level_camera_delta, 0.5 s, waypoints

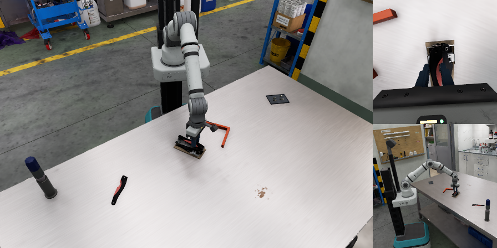R 61 934 828, 0 100 0, -49 0 -87, 23. Base. Camera 979, 1 70 71, 100 -2 0

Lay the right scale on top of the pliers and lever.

R501507502498494500477
